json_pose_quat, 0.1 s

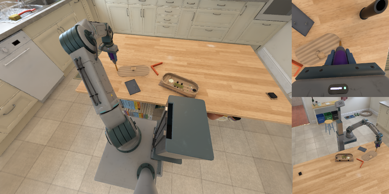R 323 -564 141, 0 0 -100, 99 -13 0, 34. Base. Head -80 58. Camera -65 82 667, 9 -52 -85, -99 -17 0
{"arm": {"position": [0.323, -0.564, 0.141], "rotation": [0.001, 0.752, 0.659, 0.000], "gripper": 0.034}, "base": [0.000, 0.000, 0.000], "head": [-1.397, 1.014]}

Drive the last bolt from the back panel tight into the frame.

{"arm": {"position": [0.324, -0.565, 0.142], "rotation": [0.001, 0.712, 0.703, 0.000], "gripper": 0.024}, "head": [-1.395, 1.014]}
